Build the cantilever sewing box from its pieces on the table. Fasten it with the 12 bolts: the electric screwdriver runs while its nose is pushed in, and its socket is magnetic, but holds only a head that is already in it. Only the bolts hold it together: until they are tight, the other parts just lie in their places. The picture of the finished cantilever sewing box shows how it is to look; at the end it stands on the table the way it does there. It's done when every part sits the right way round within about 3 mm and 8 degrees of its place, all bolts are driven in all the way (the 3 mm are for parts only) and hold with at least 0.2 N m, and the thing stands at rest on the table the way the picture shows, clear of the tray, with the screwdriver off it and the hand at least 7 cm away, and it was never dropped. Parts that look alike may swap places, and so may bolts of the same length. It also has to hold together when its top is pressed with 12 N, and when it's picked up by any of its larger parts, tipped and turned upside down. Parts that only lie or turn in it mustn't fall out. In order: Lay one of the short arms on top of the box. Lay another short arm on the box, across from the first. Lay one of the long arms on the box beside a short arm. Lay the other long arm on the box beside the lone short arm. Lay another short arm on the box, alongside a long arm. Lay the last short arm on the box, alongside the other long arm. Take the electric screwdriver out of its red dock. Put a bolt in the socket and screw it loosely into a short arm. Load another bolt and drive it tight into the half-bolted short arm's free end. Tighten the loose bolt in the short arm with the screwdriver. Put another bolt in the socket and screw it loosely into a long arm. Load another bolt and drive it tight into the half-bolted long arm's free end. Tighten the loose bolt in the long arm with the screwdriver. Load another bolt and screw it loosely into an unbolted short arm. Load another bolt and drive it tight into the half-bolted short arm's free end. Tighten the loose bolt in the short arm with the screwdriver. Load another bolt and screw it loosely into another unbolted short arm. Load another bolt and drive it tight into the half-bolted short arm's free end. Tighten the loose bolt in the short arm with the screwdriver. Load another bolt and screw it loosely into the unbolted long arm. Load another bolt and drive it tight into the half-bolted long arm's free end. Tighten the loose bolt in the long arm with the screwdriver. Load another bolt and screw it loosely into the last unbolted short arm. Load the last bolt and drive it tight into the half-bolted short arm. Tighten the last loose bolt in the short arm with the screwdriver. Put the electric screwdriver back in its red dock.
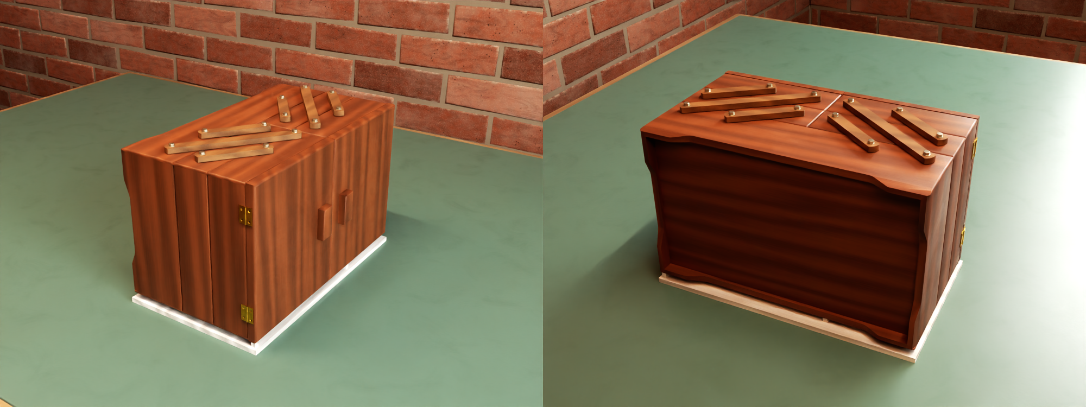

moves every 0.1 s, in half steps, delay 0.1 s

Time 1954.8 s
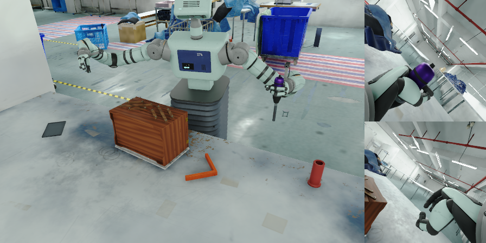C530 R385612567523579444489445417005t515527590i515552591m506536562e398628671 L581610494402492482482495598000t511462596i517473598m505463569e638652585

B510567473
Li504518486 B510565473
B510563475
B509560476
Li504519484 B509555478
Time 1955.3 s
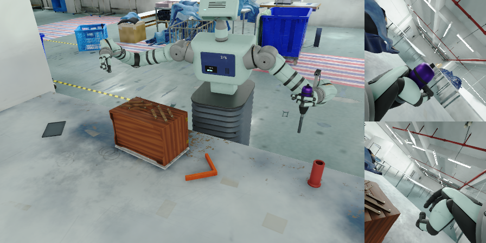C530 R409612564517579442481445419005t515527590i515552591m506536562e432628666 L597610471401492492492495600000t511462597i517473598m505463569e662652556

B508550480
B506545482
Li504518486 B506539484
B505533487
B504526490
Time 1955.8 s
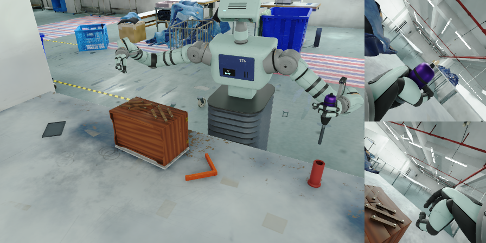C530 R426612560513579441475445421005t515527590i515552591m506536562e454628661 L607610454400492499499495600000t511462597i517473598m505463569e676652536

Li504519484 B503519492
B501512495
hold
Li504518486
hold
